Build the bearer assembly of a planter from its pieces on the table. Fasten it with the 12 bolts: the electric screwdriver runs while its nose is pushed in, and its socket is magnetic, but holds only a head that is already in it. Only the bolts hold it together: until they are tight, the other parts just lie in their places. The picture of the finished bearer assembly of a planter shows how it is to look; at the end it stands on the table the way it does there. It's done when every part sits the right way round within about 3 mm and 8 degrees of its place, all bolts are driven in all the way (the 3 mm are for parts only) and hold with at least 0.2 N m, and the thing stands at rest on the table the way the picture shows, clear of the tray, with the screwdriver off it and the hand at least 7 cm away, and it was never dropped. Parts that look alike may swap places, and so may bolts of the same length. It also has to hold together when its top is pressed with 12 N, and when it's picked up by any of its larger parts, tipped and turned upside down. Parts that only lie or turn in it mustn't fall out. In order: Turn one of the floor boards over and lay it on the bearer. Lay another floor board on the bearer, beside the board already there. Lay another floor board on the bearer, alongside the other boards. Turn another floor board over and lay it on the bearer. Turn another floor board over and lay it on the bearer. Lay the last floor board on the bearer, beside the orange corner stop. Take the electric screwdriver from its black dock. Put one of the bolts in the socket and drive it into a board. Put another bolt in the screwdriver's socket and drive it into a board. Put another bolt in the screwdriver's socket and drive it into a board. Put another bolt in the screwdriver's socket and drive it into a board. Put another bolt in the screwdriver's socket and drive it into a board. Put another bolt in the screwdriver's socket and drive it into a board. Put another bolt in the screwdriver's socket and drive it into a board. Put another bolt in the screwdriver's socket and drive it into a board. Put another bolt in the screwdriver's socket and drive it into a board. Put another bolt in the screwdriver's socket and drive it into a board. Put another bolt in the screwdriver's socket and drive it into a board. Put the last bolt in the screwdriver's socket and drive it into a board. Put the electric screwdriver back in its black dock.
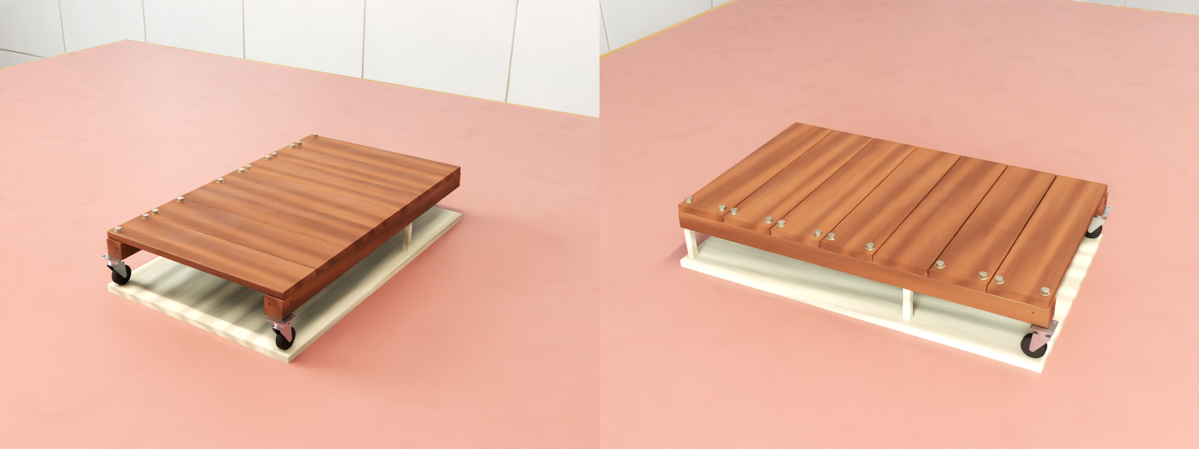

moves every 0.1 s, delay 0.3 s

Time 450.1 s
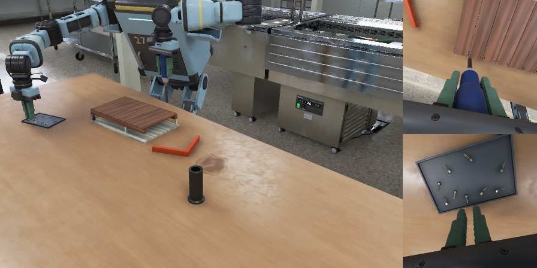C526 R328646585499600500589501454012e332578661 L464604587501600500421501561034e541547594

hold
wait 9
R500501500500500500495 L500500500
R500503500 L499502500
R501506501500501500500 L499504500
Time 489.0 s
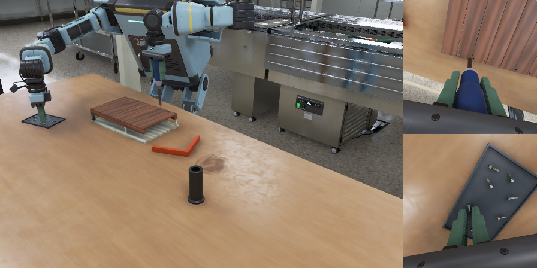C526 R340651588500600500471500596009e332588664 L457608591501600499420501560034e534550590

L500503500
L500503501
L500502501
L500503500
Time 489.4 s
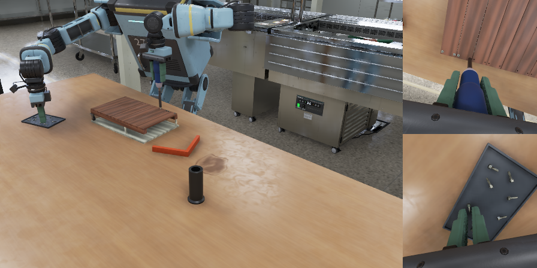C526 R340651588500600500471500596009e332588664 L457610591501600500420501561034e534551590

L500504500
L500504500
L500504499
L500499500
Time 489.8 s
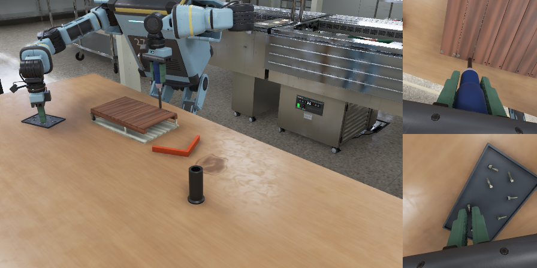C526 R340651588500600500471500596009e332588664 L457611591501600499420501560034e534552590

hold
hold
hold
hold
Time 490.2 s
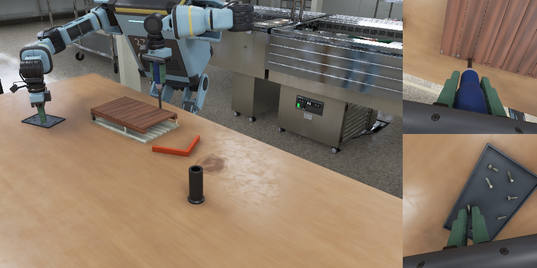C526 R340651588500600500471500596009e332588664 L457611591501600499420501560034e534552590

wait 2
L500503500
L500505500
L500505500
L500505500
hold
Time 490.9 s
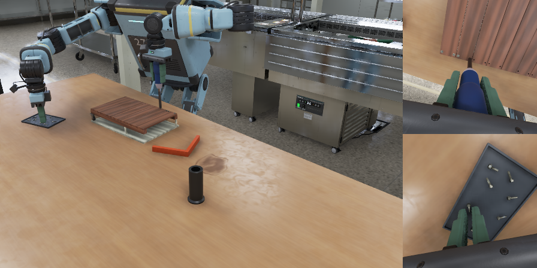C526 R340651588500600500471500596009e332588664 L457611591501600499420501560034e534552590

hold
hold
hold
Le501514498
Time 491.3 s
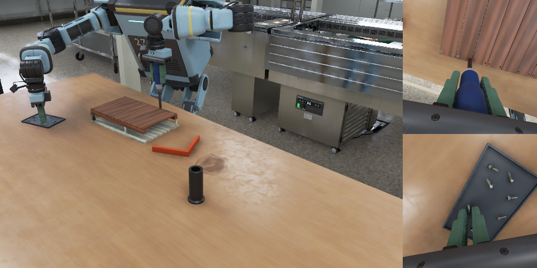C526 R340651588500600500471500596009e332588664 L457612591501600499420501560034e534552590

L500505500
R500501500
R500500500
R500503501
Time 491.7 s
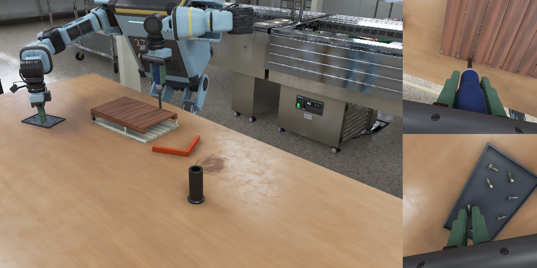C526 R340652588500600500471500596009e331588664 L457612591501600499420502560034e534554589

R500504499 L500505500
R500504499
R500503499 L500505500
R499502499 L500506500
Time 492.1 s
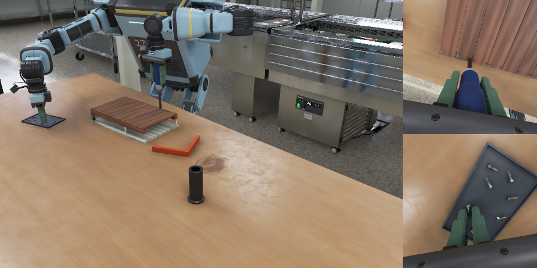C526 R340652588500600500471500596009e331589664 L457612591501600499420502560034e534555589

R500502500
hold
R501503501
hold
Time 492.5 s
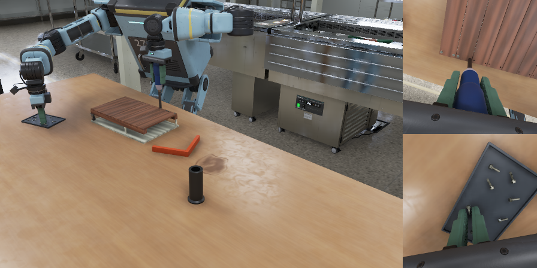C526 R340653588500600500471500596009e332590663 L457612591501600499420502560034e534555589

R500500500
hold
hold
hold
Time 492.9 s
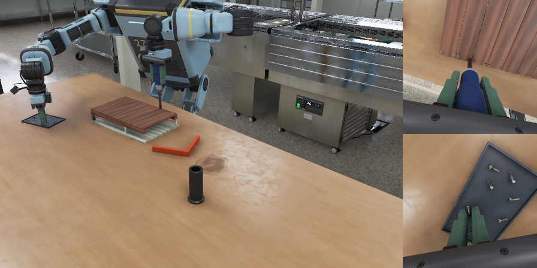C526 R340653588500600500471501596009e331590664 L457613591501600499420502560034e534556589

hold
hold
R500501500500500500497
hold
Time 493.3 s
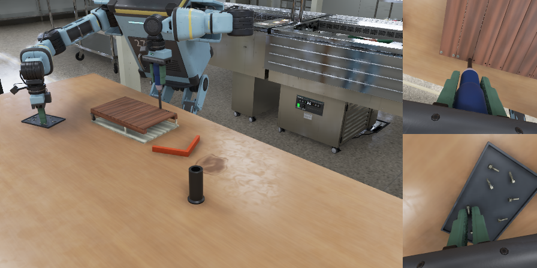C526 R340653588500600500471500596009e331590664 L457613591501600499420502560034e534556589

R500500500500500500497 L500505500
hold
L500505500
R500498500 L500506500
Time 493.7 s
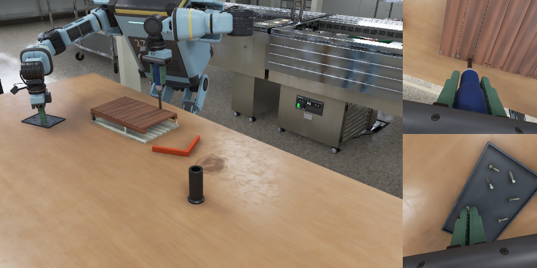C526 R340653588500600500471500596002e331590664 L457613591501600499420502560034e534556589

R500495500
R500488499500500500504
R499481499
R499478499
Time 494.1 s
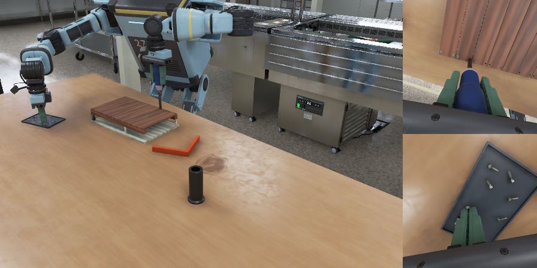C526 R340652588500600500471500596001e331590664 L457613591501600499420502560034e534556589

R500479500
R501486500
hold
hold
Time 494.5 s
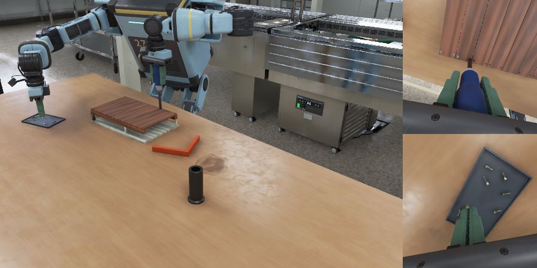C526 R340644588500600499471501596002e330586664 L457613591501600499420502560034e534556589

L500506500
R500500500
hold
hold
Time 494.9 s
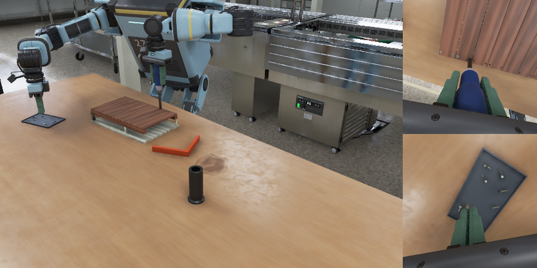C526 R340642588500600500471500596002e329585664 L457613591501600499420502560034e534556589

hold
hold
hold
hold
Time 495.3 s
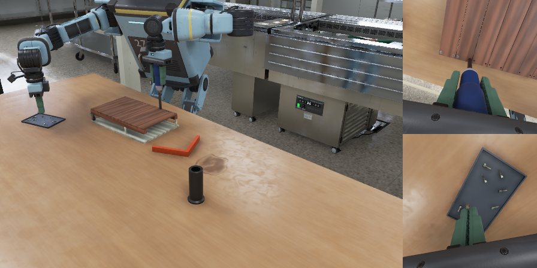C526 R340641588500600500471500596002e329585664 L457613591501600499420502560034e534556589

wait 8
R500497499 L500503500500500499500
R499492498499499501500 L499498500500500498500
R500490492491495504500 L495496501499500494500
R502491483481489508500 L491497502498500489500
R505492478475485510500 L487498502498500485500
R508493478474482510500 L484499502497500483500
R512492479475480510500e488504518 L483501503497500483500
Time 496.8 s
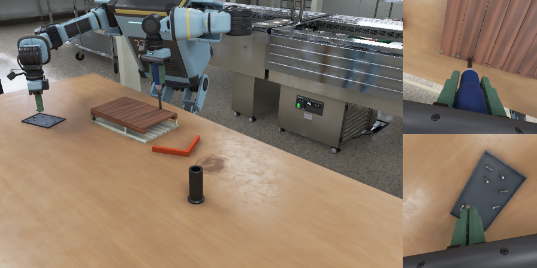C526 R340639586498600494468505595002e328584665 L456612591505600498420505560034e531555588

R515490481476479510500 L484503503497500483500e450490498
R519489482476478510500 L487503502497500486500e457487502
R522490483477476510500 L490502501498501489500e466489504
R524491488479476509500 L493501501499500493500e479492504
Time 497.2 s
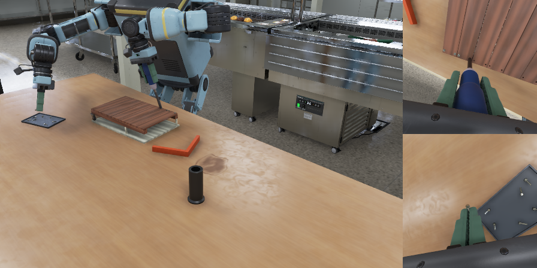C526 R343635577489589456442530576002e322586673 L450613592530595495424527560034e510552584

R527488491479475508500 L496498501e489491503
R529487496480474508500 L498492501500500502500e500486504
R532488500481473508500 L499486501501500505500
R534495505483473507500 L497480502502500505500e509487503
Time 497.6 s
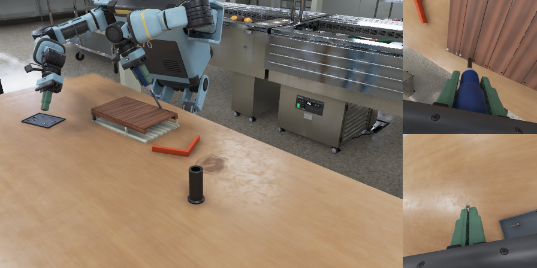C526 R352631570499568427416539538002e319590679 L446614593546589492430541559034e495547586

R535489506483472505500 L489469501501500505500
R536496511484471504500 L481470503501500506500
R535498514485471504500 L473474507502500509500
R535497518486471504500 L467474507502500513500
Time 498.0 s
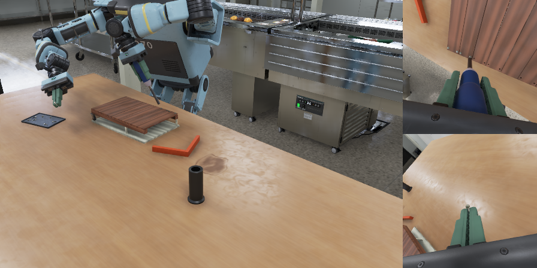C526 R366626569524546415406533491002e318591684 L445608593541591493428537559034e497541587

R535499523488471503500 L465476505502500514500
R534500528489470501500 L464478506502500515500
R531500530490470501500 L463478508503500514500
R529501533491470500500 L464479508502500513500e488494505
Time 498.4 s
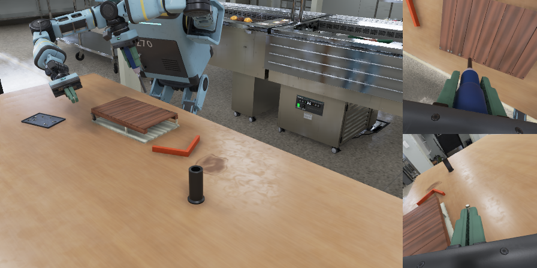C526 R382624575558529424419519445002e317578680 L433596595528596495424525560034e494536589

R528503535492469499500 L465483506502500511500
R526504532494473498500e514498480 L474490504501500507500
R523503524496479498500 L484498503501500504500
R520502514498487499500 L493504502
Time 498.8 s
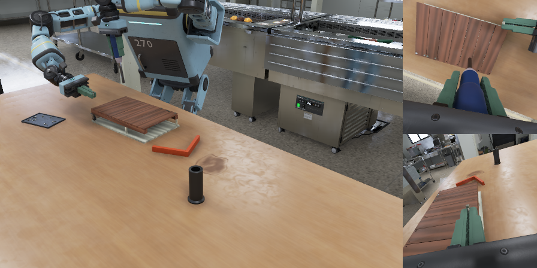C526 R396624588586520453451506413002e320571673 L417587598508600499421507560034e490534591

R516502504 L498506501500500500500
R510501499500499500500 L499506500
L499505500
L500504500
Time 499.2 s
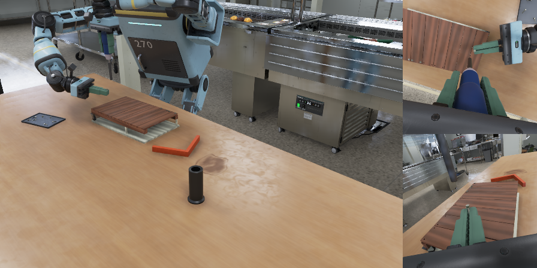C526 R406625599597515481481500402002e326571665 L409585600500600501420500560034e486535591

L501503500
hold
hold
hold
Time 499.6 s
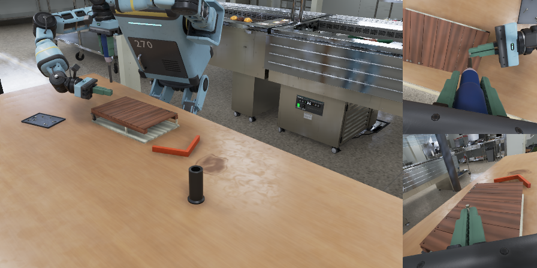C526 R408625599597515482482500402002e327571664 L409588600501600500420500560034e485536591

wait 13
L500501499
L498506496
L496511494
L497511496
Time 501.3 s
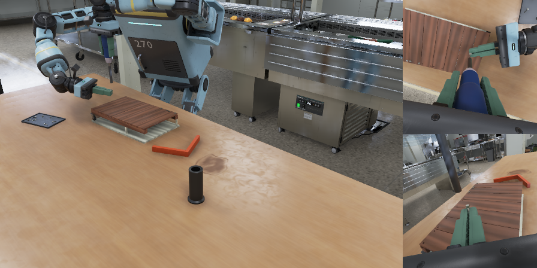C526 R408625599597515482482500402002e327571664 L409588600501600500420500560034e485536591

L500509499
L501507501
L501506501
L500505501
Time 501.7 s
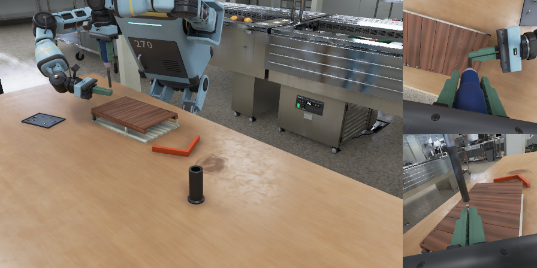C526 R408625599597515482482500402002e327571664 L408592598501600500420500560034e484539590

L500506500
L501506500
L501506500
hold
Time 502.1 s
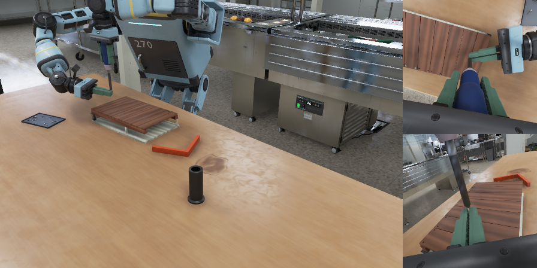C526 R408626599597516482482500402002e327572664 L408595598501600500420500560034e485540590

R500497500500500499490 L501502500
L500498500
L500496501
hold
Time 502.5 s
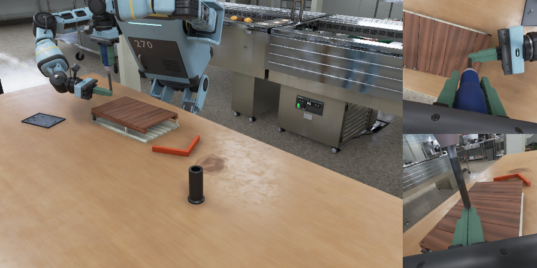C526 R408626599597516482482500402000e327571664 L408596598501600501420500560034e485540589

hold
hold
R500501500500500500504
hold
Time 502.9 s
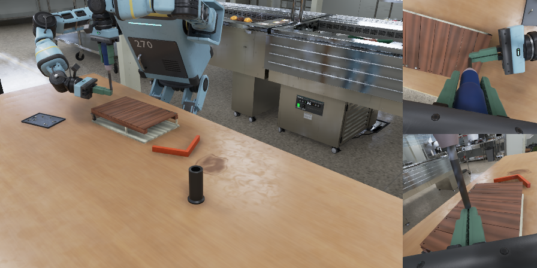C526 R408625599597516482482500402002e327571664 L408595598501600500420501560034e485540590

hold
hold
R500500500
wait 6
R500501500500500500515
R500501500500500500510
R501500499
hold
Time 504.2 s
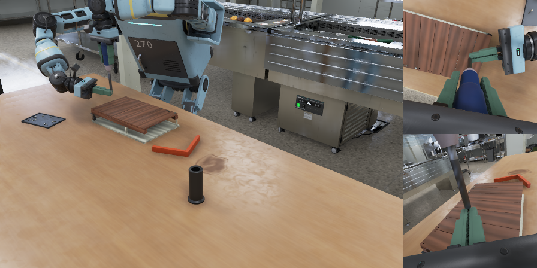C526 R408625599597515482482500402002e327571664 L408595598501600500420501560034e485540590

R499499500 L501498500
R492498501 L504493499e504493501
R483497503501500500500 L510489499
R474498508506497503500e493491508 L523491498
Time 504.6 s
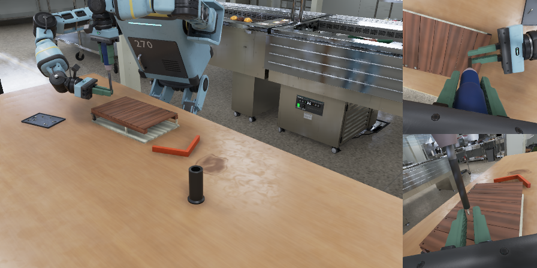C526 R409625598597515483482500402012e327571664 L408595598501600500420500560034e485540590

R470501512512493507500e493489507 L536496496
R470503512516493510500e496487505 L543499494
R473506512519493513500e499487502 L544502495
R472507510519495516500e501486500 L542504495
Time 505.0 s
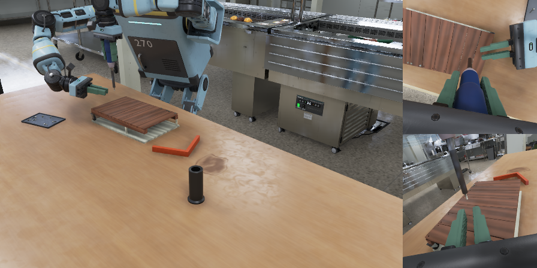C526 R402625600597518485484504401012e325569666 L413592598501600500420500560034e490538589

R471512510519498518500e501488500 L540508495
R469510508518501519500e499487502 L538506495
R468512508518503521500e498491503 L539508496
R468512505517506522500e498492503 L537507496
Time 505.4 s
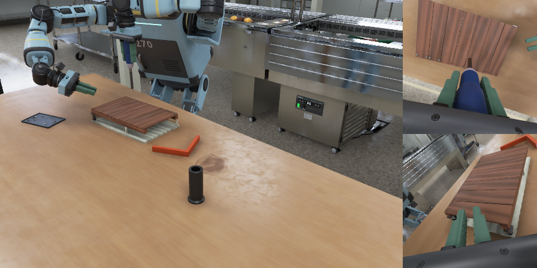C526 R389627606593537501490528404012e324564668 L432593595501600500420500560034e509539588

R466511501515509524500e500491502 L532506496e533507507
R465516503515511525500e498494503 L522511498
R464511499512514525500e498491504 L510508499e511503503
R462513501510517525500e497494506
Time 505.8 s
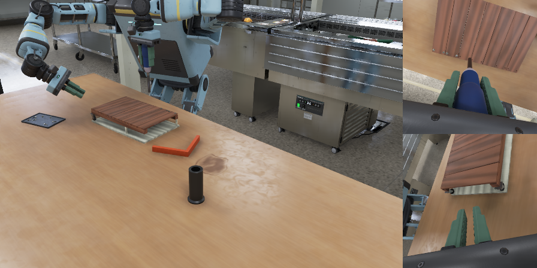C526 R375631608578562510474547416012e323559669 L449596593500600500420500560034e526543589

R460505496507519525500e497491507
R461510498506520525500e497496506 L500502501500500500500
R463508497504521525500e496498506
R463506495501523524500e496500506
